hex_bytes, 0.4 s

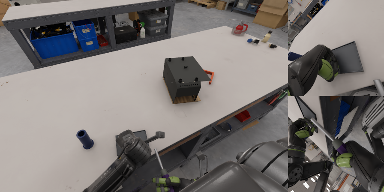R 29 550 95, -91 -40 -15, -42 89 17, 0, tips 35 64 103, 20 39 67, 6 37 67, -9 32 64, -23 34 64. L -62 608 268, -1 100 2, 51 3 -86, 0, tips 18 -38 104, 19 -56 106, 6 -44 67, -10 -40 59, -21 -39 54. Base. Head -26 46. Camera 605, 0 72 70, 100 0 0

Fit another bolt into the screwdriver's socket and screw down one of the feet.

800800800800800800FFF8008008008008008008008008008008008007FD80C8007FF806814800800800FFF8017CA7F780282E8018017F27DE8017F47ED7FD7F67F4800800800800800
